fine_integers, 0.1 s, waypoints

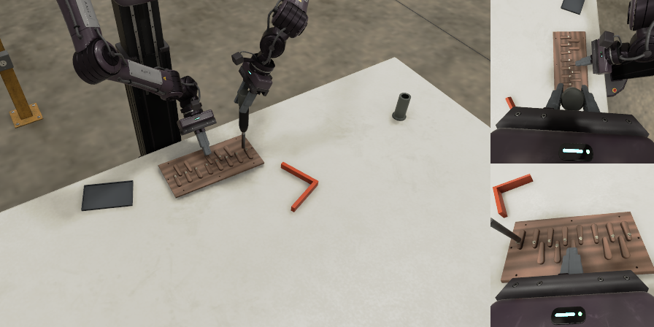R 359 9 36, 71 -3 -70, -4 -100 0, 0. L 403 111 219, -7 -44 -89, -99 16 0, 34. Base. Camera 1349 -427 1148, -59 34 -74, 50 86 0
35932,905,3610,28815,-565,12090,0,40287,11064,21950,17874,-21027,4234,3424,0,0,0

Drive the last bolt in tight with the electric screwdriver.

35884,748,3167,28840,-617,11890,0,40369,12183,21865,17873,-21020,4077,0,-4,57,-1
